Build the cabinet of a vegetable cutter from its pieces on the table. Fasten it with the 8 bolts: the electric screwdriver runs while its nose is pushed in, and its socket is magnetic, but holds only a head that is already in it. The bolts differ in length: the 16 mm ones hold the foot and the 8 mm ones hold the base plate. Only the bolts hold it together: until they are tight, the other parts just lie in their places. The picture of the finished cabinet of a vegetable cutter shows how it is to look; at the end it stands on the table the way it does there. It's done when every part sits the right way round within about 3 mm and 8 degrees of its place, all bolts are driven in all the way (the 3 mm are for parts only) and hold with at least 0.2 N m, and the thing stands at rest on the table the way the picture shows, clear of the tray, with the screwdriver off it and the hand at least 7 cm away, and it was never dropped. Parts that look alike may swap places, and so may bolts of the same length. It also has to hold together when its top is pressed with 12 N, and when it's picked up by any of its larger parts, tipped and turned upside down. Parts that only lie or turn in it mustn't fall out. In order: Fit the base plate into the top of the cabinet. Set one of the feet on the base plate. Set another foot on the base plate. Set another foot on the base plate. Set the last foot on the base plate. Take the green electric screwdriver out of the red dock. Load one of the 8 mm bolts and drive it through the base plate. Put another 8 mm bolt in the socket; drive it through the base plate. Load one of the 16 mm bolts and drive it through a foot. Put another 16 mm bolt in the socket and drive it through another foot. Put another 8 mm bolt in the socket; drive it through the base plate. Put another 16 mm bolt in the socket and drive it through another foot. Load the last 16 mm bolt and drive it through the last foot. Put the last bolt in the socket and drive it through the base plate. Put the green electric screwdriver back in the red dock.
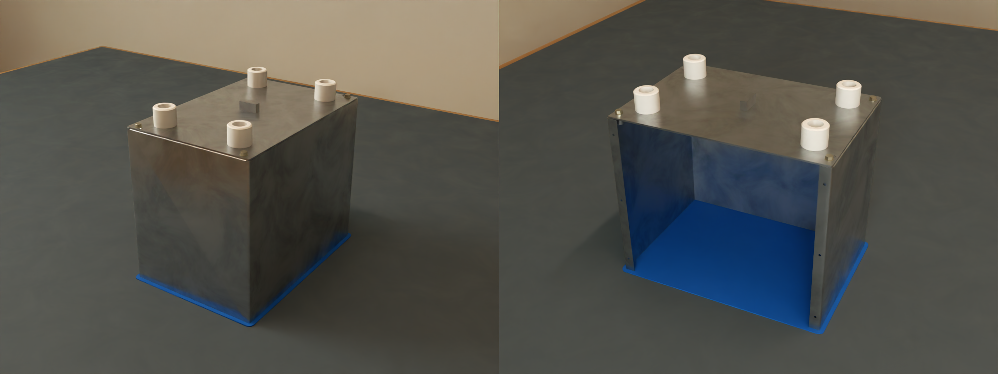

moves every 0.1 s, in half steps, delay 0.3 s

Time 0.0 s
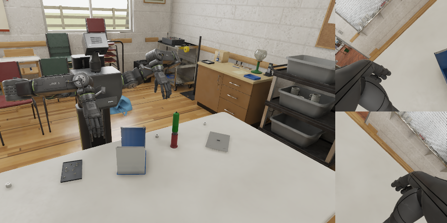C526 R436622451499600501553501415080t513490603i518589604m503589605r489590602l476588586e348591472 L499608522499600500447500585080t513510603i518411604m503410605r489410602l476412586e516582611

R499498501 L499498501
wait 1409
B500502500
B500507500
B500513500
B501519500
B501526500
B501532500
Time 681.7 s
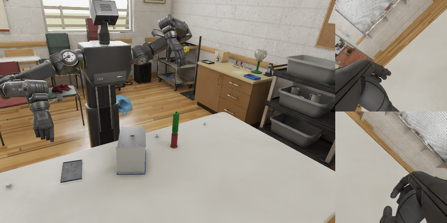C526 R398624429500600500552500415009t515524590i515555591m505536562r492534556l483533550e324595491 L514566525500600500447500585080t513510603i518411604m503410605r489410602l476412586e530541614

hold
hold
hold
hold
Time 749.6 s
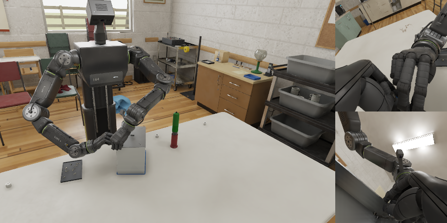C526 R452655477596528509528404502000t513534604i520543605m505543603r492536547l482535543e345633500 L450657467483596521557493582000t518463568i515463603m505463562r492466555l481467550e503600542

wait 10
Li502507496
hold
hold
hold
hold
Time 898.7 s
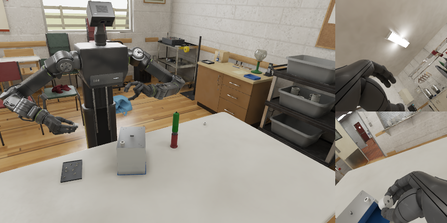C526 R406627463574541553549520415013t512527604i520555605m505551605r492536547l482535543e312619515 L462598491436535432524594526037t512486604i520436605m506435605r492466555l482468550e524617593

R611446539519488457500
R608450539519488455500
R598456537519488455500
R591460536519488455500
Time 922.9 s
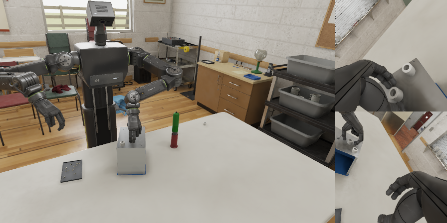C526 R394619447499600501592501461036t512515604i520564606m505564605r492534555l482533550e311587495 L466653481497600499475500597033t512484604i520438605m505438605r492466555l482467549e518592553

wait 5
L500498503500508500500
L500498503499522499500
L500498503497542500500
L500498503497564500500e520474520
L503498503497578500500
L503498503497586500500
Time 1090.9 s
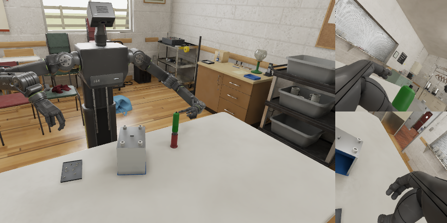C526 R395619448499600500592501461036t512515604i520564606m505564605r492534555l482533550e311588495 L536645543411507455459531586080t512511603i520413605m505410606r492466556l482467550e515623627

L489516494e477524486
hold
hold
hold
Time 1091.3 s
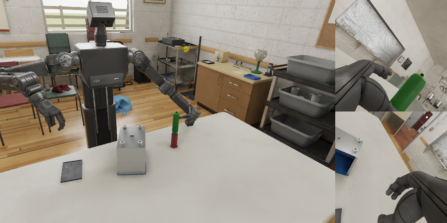C526 R394620448499600500592501461036t512515604i520564606m505564605r492534555l482533550e311588495 L533656541415494448449523583080t512511603i520413605m505410606r492466556l482467550e507634623

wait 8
Li499498499r500501509l500501503
L499500501i498498499m499500500r499492532l501501520
Lm498500500r498468545l497482538
Lr498445536l493453535
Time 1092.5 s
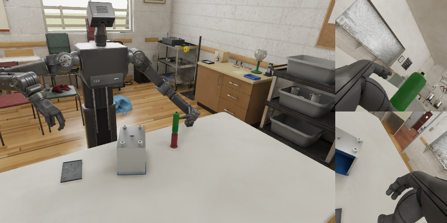C526 R394620448499600500592501461036t512515604i520564606m505564605r492534555l482533550e311588495 L533656540415494448449523583080t512511603i520413605m505410606r492466556l482467550e505635622

Lr499451515l493450518
Lr500476501l497465499
Lr500490498l500484494
L499498501
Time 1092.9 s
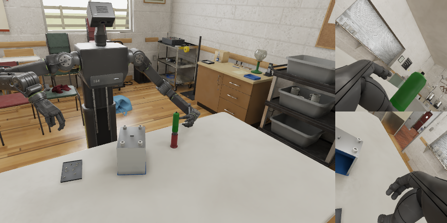C526 R394620448499600500592501461036t512515604i520564606m505564605r492534555l482533550e311588495 L533656540415494448449523583080t512511603i518414605m504410606r490439602l480451589e505635622

Ll500495497
hold
Rt500498501i499503501m500497499
Rt500490501i497511501m499486491
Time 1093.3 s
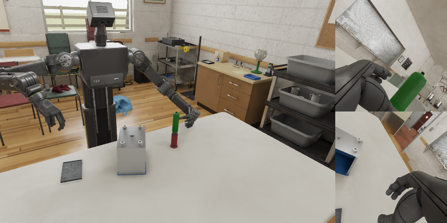C526 R394620448499600500592501461036t512515604i520564606m505564605r492534555l482533550e311588495 L533656540415494448449523583080t512511603i518414605m503410606r490412602l476415587e505635622

Rt500482501i496519500m499475475
Rt500478499i495521498m500477465
Rt501483498i495515497m501487469
Rm501497482
Rm500499492
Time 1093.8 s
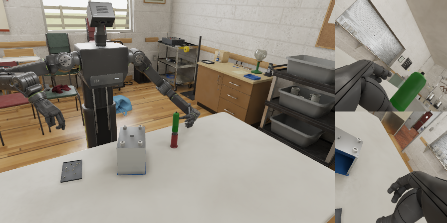C526 R394620448499600500592501461043t512506606i518574607m504549595r492534555l482533550e311588495 L533656540415494448449523583080t512511603i518413605m503410606r490410602l477415587e505635622

Rm500500497
hold
hold
hold
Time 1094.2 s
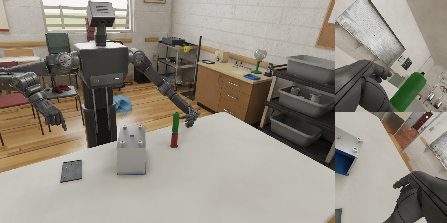C526 R394620448499600500592501461060t513490603i513589604m505537564r492534555l482533550e311588495 L533656540415494448449523583080t512511603i518413605m503410606r490410602l477415587e505635622

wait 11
L496500499
L486500494
L470500485
L452498472e468522505
L436498462
L427498457
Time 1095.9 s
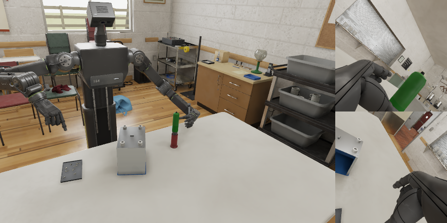C526 R394620448499600500592501461061t513490603i513589604m505537563r492534555l482533550e311588495 L532656540414494448449523583080t512511603i518413605m503410606r490410602l477415587e505636622

L429498461e455528500
L440498467
L456498476
L473500485
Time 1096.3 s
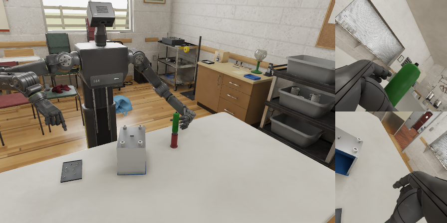C526 R394619448499600500592501461061t513490603i513589604m505537563r492534555l482533550e311588495 L525656535414494449449523583080t512511603i518413605m503410606r490410602l477415587e500639623

L483500492
hold
hold
hold
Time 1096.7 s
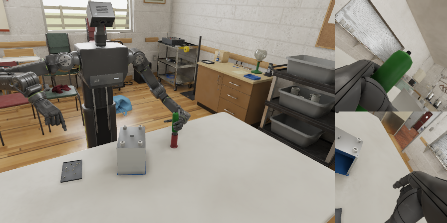C526 R394620448499600501592501461061t513490603i513589604m505537563r492534555l482533550e311588495 L515656530415494448449523583080t512511603i518413605m503410606r490410602l477415587e494642623

Lt500495501i500504500m500505499r500505500l500505503
Li500504500
Lt500495501i500503500m500505500r500505500
Lt500493501i500499499m500506501r500505500l500503501
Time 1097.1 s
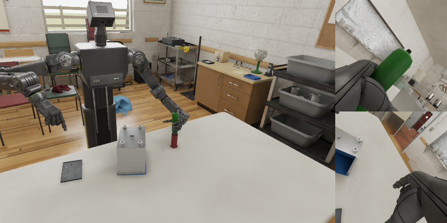C526 R394620448499600500592501461061t513490603i513589604m505537563r492534555l482533550e311588495 L514656529415494448449523583080t512511603i518413605m503410606r490411602l477415587e494643623

Lt500494500i500497498m500506500r500505500l500502501
Lt500495500i500497498m500505500r500505500l500504501
Lt500496500i500492498m500505500r500505500l500508502
Lt500495500m500505500r500505500l500508501
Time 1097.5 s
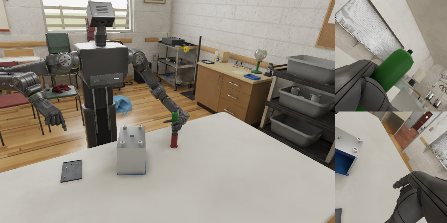C526 R394620448499600500592501461061t513490603i513589604m505537563r492534555l482533550e311588495 L514656529415494448449523583071t513503605i517421607m503418605r490418602l477421590e494643623

Lt500495500m500505500r500505500l500506500
Lt500496500m500505500r500505500l500504500
Lt500496500m500505500r500505500l500505500
Lt500496500m500505500r500505500l500506500
